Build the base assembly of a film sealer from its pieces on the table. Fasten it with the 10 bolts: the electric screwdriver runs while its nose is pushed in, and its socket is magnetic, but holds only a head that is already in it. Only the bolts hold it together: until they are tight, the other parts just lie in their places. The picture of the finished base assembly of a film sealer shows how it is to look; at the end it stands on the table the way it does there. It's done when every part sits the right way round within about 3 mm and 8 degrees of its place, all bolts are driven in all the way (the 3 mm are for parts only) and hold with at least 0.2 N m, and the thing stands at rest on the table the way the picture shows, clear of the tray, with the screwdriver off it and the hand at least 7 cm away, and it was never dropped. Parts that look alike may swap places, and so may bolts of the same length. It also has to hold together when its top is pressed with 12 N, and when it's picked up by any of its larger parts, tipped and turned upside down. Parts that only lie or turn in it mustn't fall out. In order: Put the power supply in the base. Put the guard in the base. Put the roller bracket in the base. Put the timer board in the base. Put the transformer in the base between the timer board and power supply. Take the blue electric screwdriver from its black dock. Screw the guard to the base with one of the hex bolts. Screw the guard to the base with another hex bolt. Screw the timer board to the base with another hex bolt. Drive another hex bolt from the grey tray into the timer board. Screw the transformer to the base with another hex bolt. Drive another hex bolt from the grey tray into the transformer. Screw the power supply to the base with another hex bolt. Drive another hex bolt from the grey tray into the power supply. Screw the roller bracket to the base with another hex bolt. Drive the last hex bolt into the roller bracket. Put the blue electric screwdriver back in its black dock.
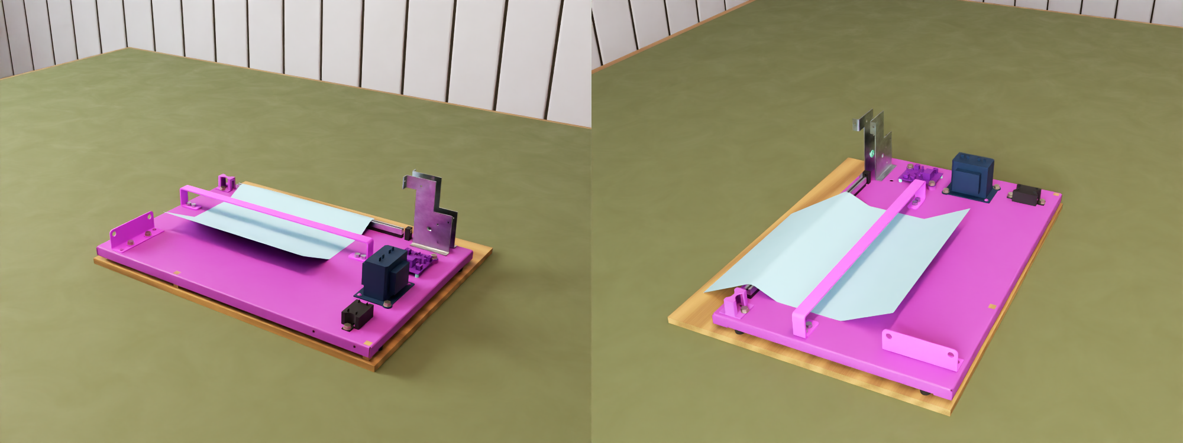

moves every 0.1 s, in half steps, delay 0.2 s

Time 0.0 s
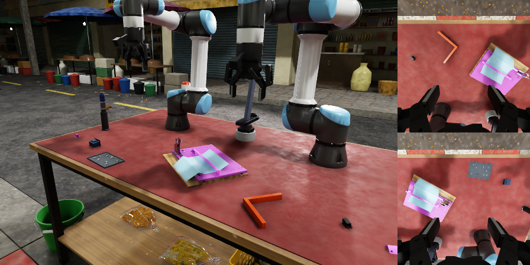C518 R439531529500600500418500557085 L538545457500600500418500557085

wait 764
L502498498
L507490493
L516494482500502498500
L533508466499508490500
L547530452498516484500
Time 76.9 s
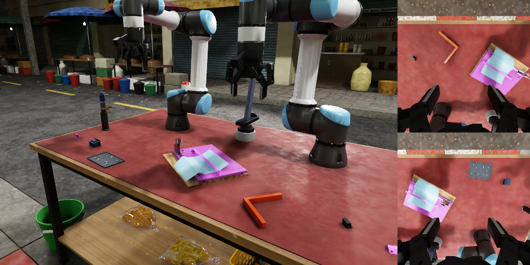C518 R439531529500600500418500557085 L539543456500600500418500557085

L554550444499522478500
L556566445501524474500
L555574447503526474500
L555576449503528474460
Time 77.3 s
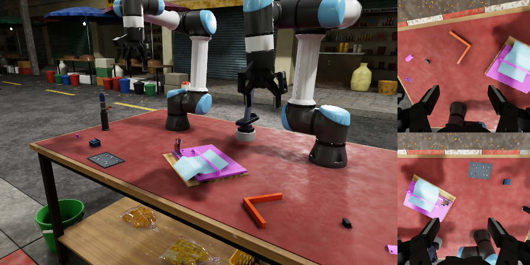C518 R439531529500600500418500557085 L550551445514599499427510568085

L556576453506528472460
L554576457508526473460
L554580455510526473477
L554582453512528473500
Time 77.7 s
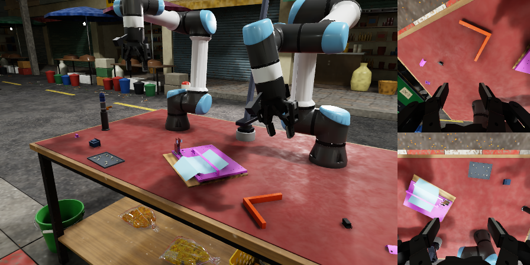C518 R439531529500600500418500557085 L562568434532595499446519582045

L556582457513528474500
L558584459513526474500
L559584461515526474500
L561586464519528474500
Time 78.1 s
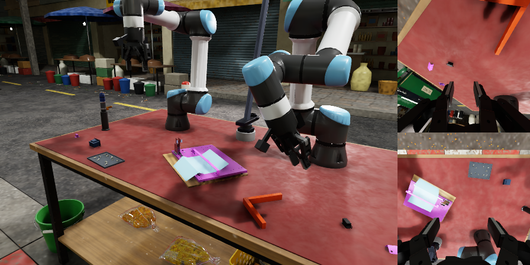C518 R439531529500600500418500557085 L574586424550587501467518593038

L561584465521526477500
L558580469521524477500
L550570474516520482500
L539554481512514487500
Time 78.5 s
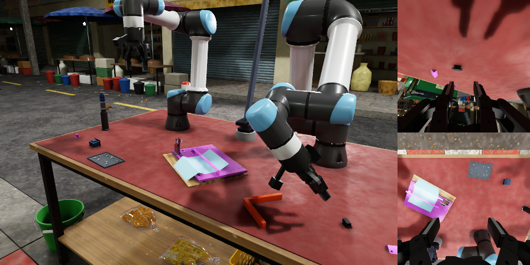C518 R439531529500600500418500557085 L588604416565576503488507599038

L528534489505508493500
L517520496
hold
hold
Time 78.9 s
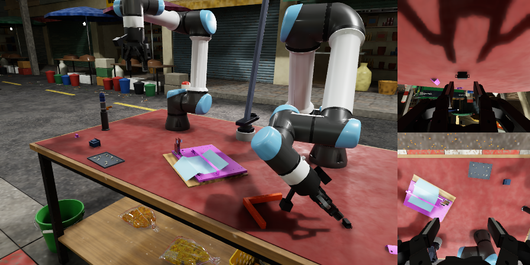C518 R439531529500600500418500557085 L596614413571570503497500600038

hold
hold
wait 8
L504504499
L508508497
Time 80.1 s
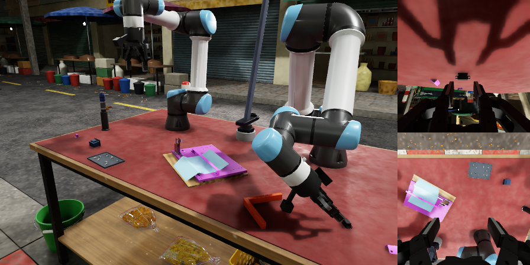C518 R439531529500600500418500557085 L596615413571570502497500600038

L512514498
L516516498
L518516498
L516516500
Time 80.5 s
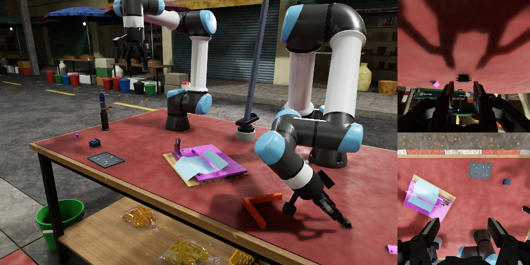C518 R439531529500600500418500557085 L598617412571570502497500600038

L512512502500500502500
L510510501
L506506499500500500500
hold
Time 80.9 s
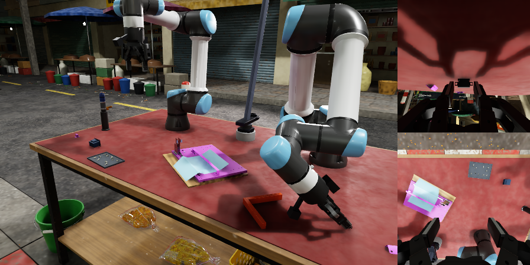C518 R439531529500600500418500557085 L601620412571571502497500600038

hold
L500500500
hold
L500500500500500500462
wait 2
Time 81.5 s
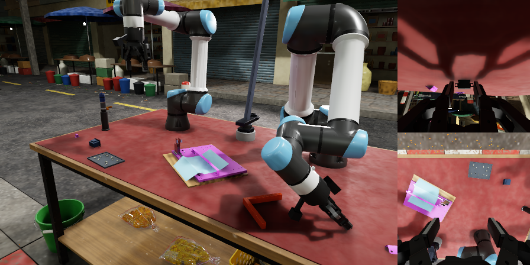C518 R439531529500600500418500557085 L602620412571571502497500600038

hold
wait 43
R496496503 L500498500
R489492509 L500492500
R473494521500496500500 L493480505
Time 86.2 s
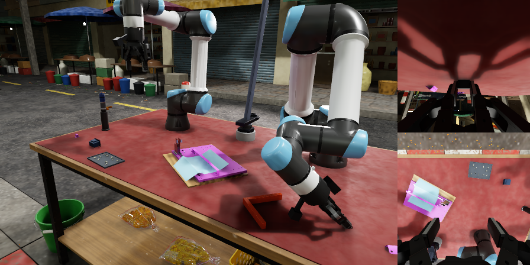C518 R439531529500600500418500557085 L602620412571571502497500600023

R453500532500490498500 L482466514
R436512546501482496500 L466458532501502504500
R422526557501476496460 L453460552506504513500
R418538560501472496460 L445466570511508522500
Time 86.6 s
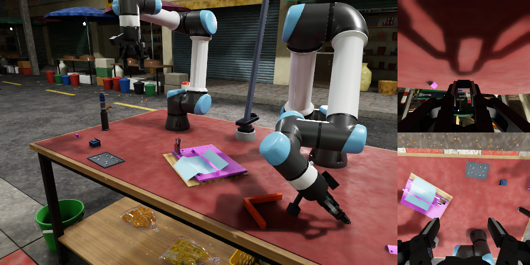C518 R432530534500600500416500554085 L600616414571571502497500600023

R416546558499470494460 L439472579515512526500
R421550552499470494471 L441480583515514528500
R421550548499470496500 L441482583514514530500
R421554546496468498500 L440486587516514530500
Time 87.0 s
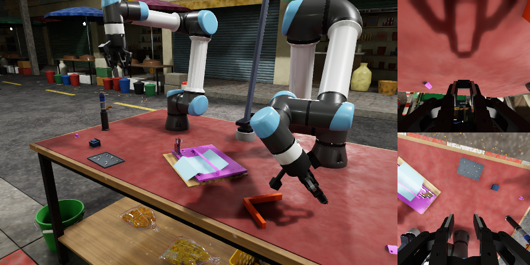C518 R415538546505600500407505536042 L588609428561580503504493600023

R419558548496468498500 L440490591518516531500
R421560550494470497500 L442492591516516530500
R425558551494472497500 L444492590516516530500
R425558551494470497500 L446492588518518531500
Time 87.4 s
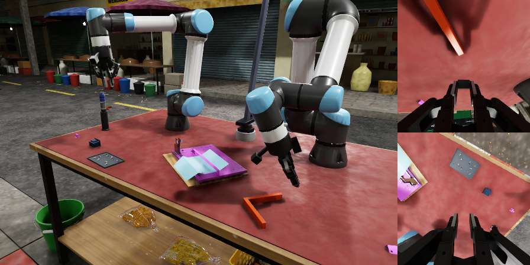C518 R397549557509600499401509512022 L575605447543590506518485597023

R423558551492470497500 L447492586518518531500
R423560551492470499500 L445492586518518531500
R429562549492470499500 L440494587518518531500
R429564547492470501500 L436494589518520531500
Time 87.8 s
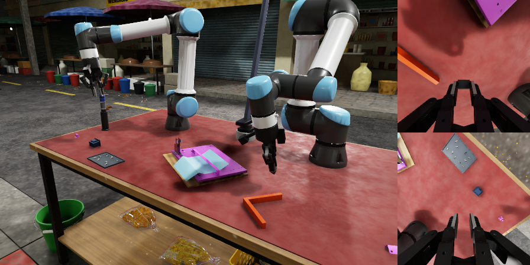C518 R380562569514599496401513489022 L563603466523596512535480592023

R428564545490472501500 L440494591518520531500
R426566543490472501500 L444496594518520531500
R424568545488470502500 L445498596518522531500
R428568545488472502500 L448502594518522531500
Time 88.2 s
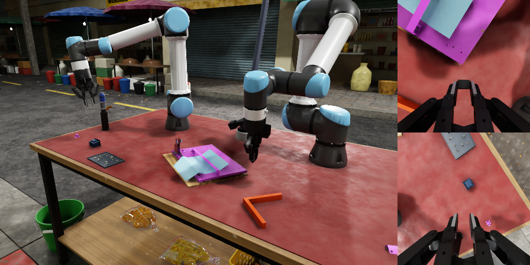C518 R365576579516598492407513466022 L550602486505597522552478582023

R429570547488472502500 L448506594520522531500
R432572546487472504500 L448506592520520531500
R434576546487472506500 L446504594520520531500
R443574539489476507500 L446506594520522531500
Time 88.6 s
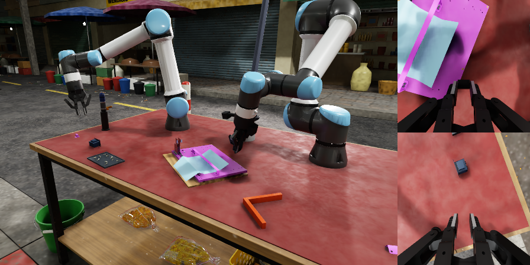C518 R348591590519597487417509445022 L539602507489593535570482569023

R454564528491482505500 L444508590520522531500
R469552518496490503500 L445512586522522531500
R485538508 L443516585522522531500
R496522501 L450524576519518527500
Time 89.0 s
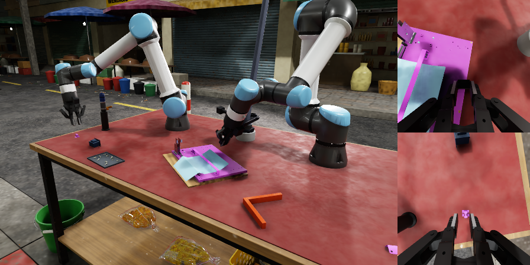C518 R336607598519597482428501431022 L527604527478583550583489555023

L462532562514512518500
L474532543509504511500
L485524526
L494514513
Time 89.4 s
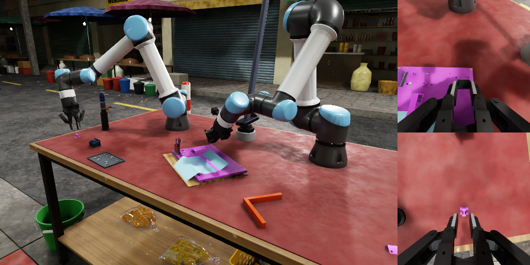C518 R334612599518597482429500430022 L516609544472572564591498541023

L497508506
hold
L500500500
hold
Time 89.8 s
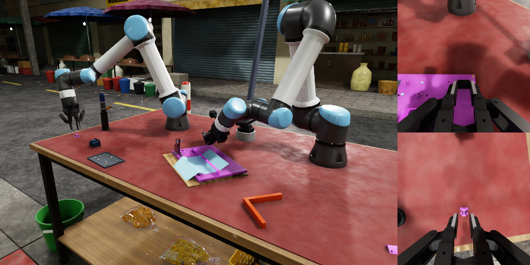C518 R334612599518597482429500430022 L514612548470570565591500542023

hold
L500500500500502500500
hold
hold
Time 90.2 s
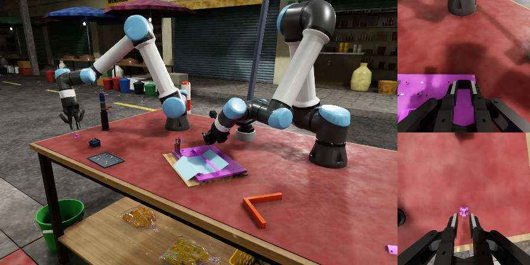C518 R334612599518597482429500430022 L514612548470570565591500542023

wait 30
L498502500
L498504500
L500506500
L500508500
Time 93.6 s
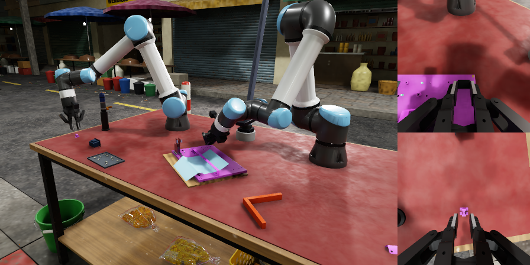C518 R334612599518597482429500430022 L514612548471570565591500541023

L500512498498500500500
L500512498
L500510500
L500506502
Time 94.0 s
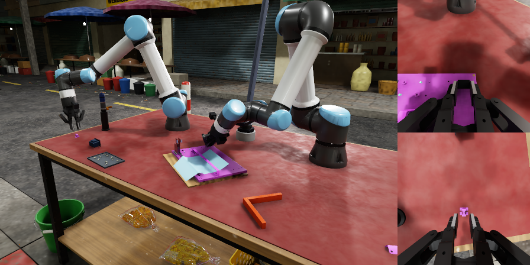C518 R334612599518597482429500430022 L514614547471570565591500541023

L500504502
hold
L500504500
hold
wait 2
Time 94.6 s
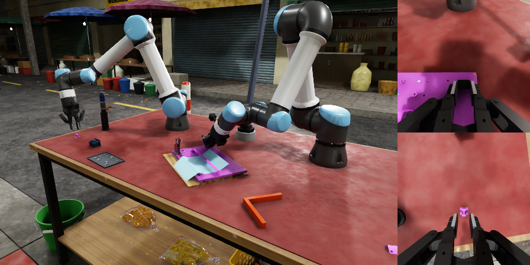C518 R334612599518597482429500430022 L514616547471570565591500541023

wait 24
L500504500500500500514
L500504500500500500508
hold
hold
hold
hold
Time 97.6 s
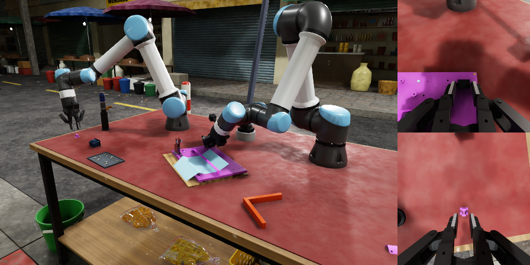C518 R334612599518597482429500430022 L514616547471570565591500541032

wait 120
R500502500
R502510496
R503516494
R505520495
R507522495
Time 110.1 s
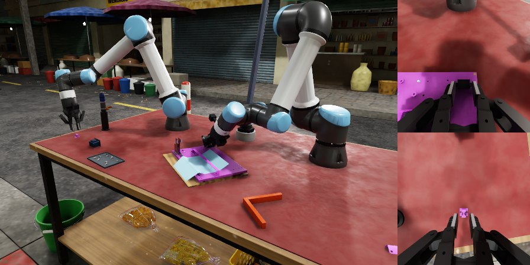C518 R334614599518597482429500430022 L514616547471570565591500541032

R505524495
R503520494
R502514496
R500510498
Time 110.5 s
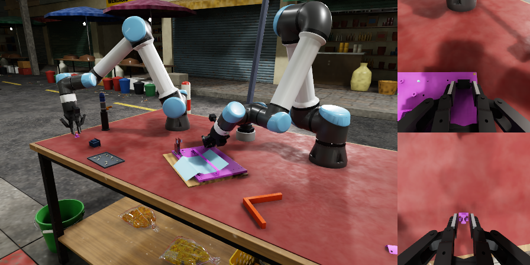C518 R335618598518597482429500430022 L514616547471570565591500541032

hold
R500504500
R500502498
hold
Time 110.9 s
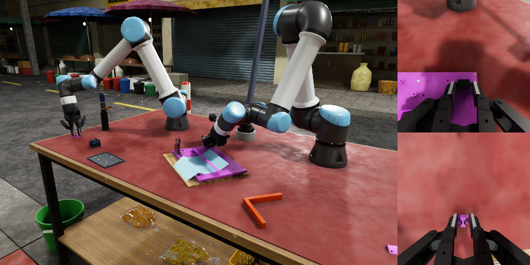C518 R335620597518597482429500430022 L514616547471570565591500541032

hold
R500500500500500500478
hold
hold
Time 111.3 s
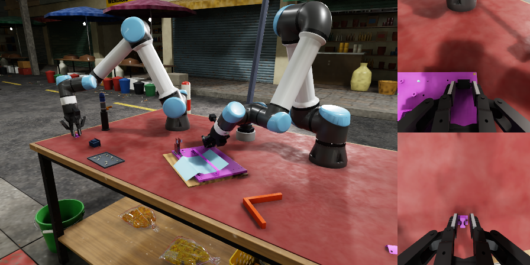C518 R335620597518597482429500430021 L514616547471570565591500541032

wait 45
R502498500 L500496500
R502492500 L502488498
R506482497 L505478491
R516468488 L513466475
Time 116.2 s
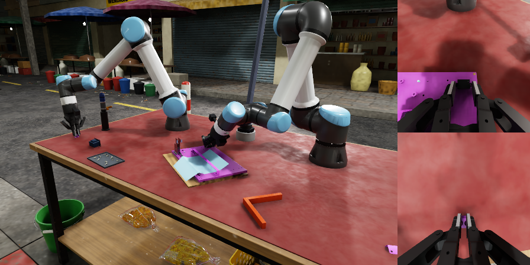C518 R335620597518597482429500430008 L514616547471570565591500541032

R529458478 L523458459498496498500
R549458466502500500500 L536460442497490494500
R566464456504502501500 L546468427497482490500
R576472445506504501500 L555474418498470484500
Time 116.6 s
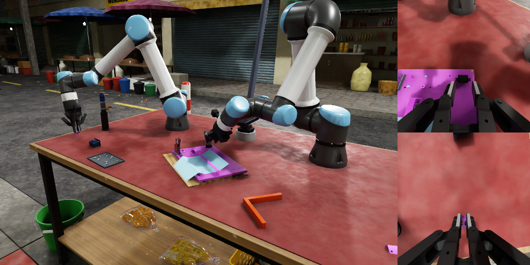C518 R339614594518597482429500430008 L517609542470571564591500542032

R580480440506506501500 L560482413497464479540
R584482440504506501500 L562488411495462479540
R584484442504504501500 L564492411495460479536
R584486440504504501500 L566490412497460479500
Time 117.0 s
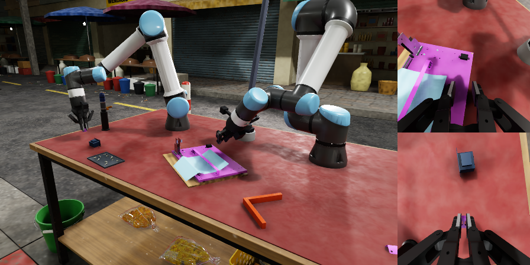C518 R355608583516597485427502432008 L528603525465575556580492560037

R583488438504506502500 L566490412497460479500
R581490438502506502500 L564492411497460479500
R581490438502504502500 L564496409497458479500
R583492438502504502500 L560496407497458479500
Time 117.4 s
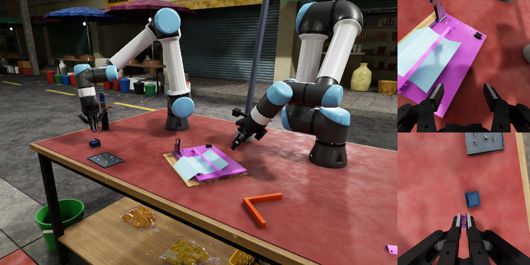C518 R374605570514598487424502435008 L542600506461581543556484581073

R585490436500506502500 L561496405499458480500
R587494435500506500500 L563496405498458482500
R587494435500506500500 L567498406498456482500
R587496439500506502500 L566500408498456482500
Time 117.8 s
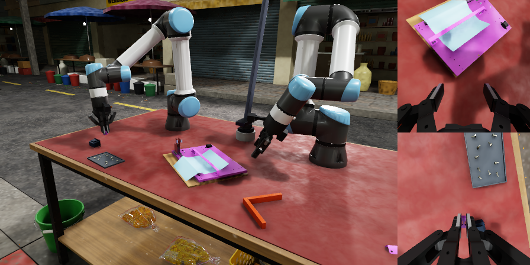C518 R392603556511599488421502438008 L556599485461587530525479594073

R587498439498504502500 L564502407500456482500
R585502438498504500500 L564506409500456482500
R585504438498506500500 L564508409498456484500
R583500436496506499500 L566508412498456484500
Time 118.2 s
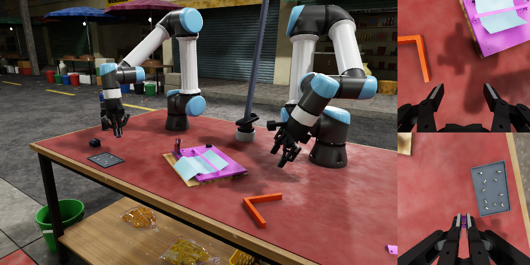C518 R411602542509599488419500442008 L570599465464592518491478597073

R585496432496506499500 L570508410500454484500
R586496430496506499500 L572510410500452484500
R587500433496504499500 L570512412500454484500
R589500435496504499500 L564512413500454486500
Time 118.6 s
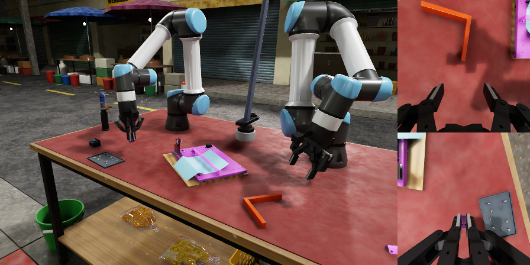C518 R430602528508599487416499445008 L584601446470595507457480588073

R591502435496506498500 L562512409498452486500
R585502436496506498500 L567508406498452486500
R579502438496506498500 L569506406500454486500
R579504434494506497500 L569512406500454486500
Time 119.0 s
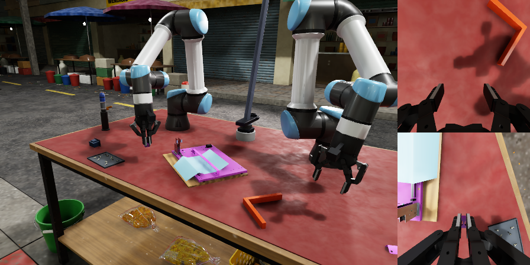C518 R450602513507599485414498449008 L599603427480598499427486567073

R582508430494504497500 L566518410498452488500
R584508430494504497500 L566522414498454488500
R585508432495506495500 L561528419500458488500
R585510432495506495500 L551536430499470492500
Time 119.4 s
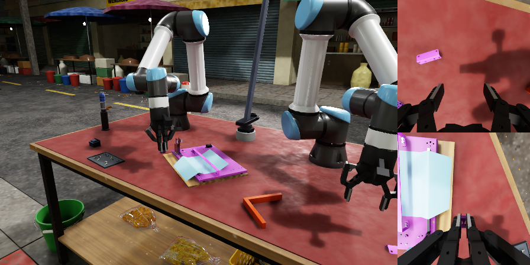C518 R468603498507598482412498453008 L614605406491599494407493537073

R583512436495504495500 L537536448497484496500
R585518438495504493500 L522528467
R580522442495504493500 L510518481498498498500
R565528450497504496500 L505508493
